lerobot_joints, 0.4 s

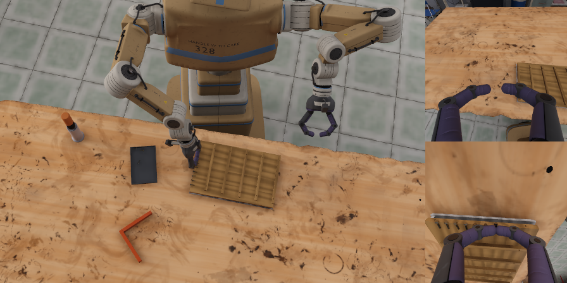R joints 114 14 -126 97 -43 11 8, 443 -105 23, 11 23 -97, -97 24 -5, 0, tips 0 -7 129, 0 6 130. L joints 141 56 -114 138 -70 -17 -105, 458 298 233, 74 -6 -67, -9 -100 0, 17, tips 0 17 130, 0 -16 130. Torso joints 379. Base. Camera 1052 -116 1742, -37 4 -93, 5 100 2
{"right_j1.pos": 113.9, "right_j2.pos": 14.0, "right_j3.pos": -126.4, "right_j4.pos": 96.7, "right_j5.pos": -42.7, "right_j6.pos": 10.9, "right_j7.pos": 8.1, "right_grip.pos": 0, "right_thumb_x.pos": 0.0, "right_thumb_y.pos": -7.4, "right_thumb_z.pos": 129.5, "right_index_x.pos": 0.0, "right_index_y.pos": 6.3, "right_index_z.pos": 130.1, "left_j1.pos": 141.0, "left_j2.pos": 55.7, "left_j3.pos": -113.6, "left_j4.pos": 137.8, "left_j5.pos": -69.7, "left_j6.pos": -17.3, "left_j7.pos": -105.0, "left_grip.pos": 13, "left_thumb_x.pos": 0.0, "left_thumb_y.pos": 16.9, "left_thumb_z.pos": 130.3, "left_index_x.pos": 0.0, "left_index_y.pos": -16.3, "left_index_z.pos": 130.1, "t1.pos": 379.0, "forward.pos": 0.0, "left.pos": 0.0, "turn_left.pos": 0.0}

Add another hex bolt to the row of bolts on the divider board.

{"right_j1.pos": 113.5, "right_j2.pos": 13.5, "right_j3.pos": -126.3, "right_j4.pos": 96.1, "right_j5.pos": -42.7, "right_j6.pos": 11.0, "right_j7.pos": 8.2, "right_grip.pos": 0, "right_thumb_x.pos": 0.0, "right_thumb_y.pos": -7.0, "right_thumb_z.pos": 129.2, "right_index_x.pos": 0.0, "right_index_y.pos": 3.8, "right_index_z.pos": 128.3, "left_j1.pos": 141.0, "left_j2.pos": 55.6, "left_j3.pos": -113.6, "left_j4.pos": 137.8, "left_j5.pos": -69.7, "left_j6.pos": -17.3, "left_j7.pos": -105.0, "left_grip.pos": 13, "left_thumb_x.pos": 0.0, "left_thumb_y.pos": 17.0, "left_thumb_z.pos": 130.3, "left_index_x.pos": 0.0, "left_index_y.pos": -15.8, "left_index_z.pos": 130.0, "t1.pos": 379.0, "forward.pos": 0.0, "left.pos": 0.0, "turn_left.pos": 0.0}
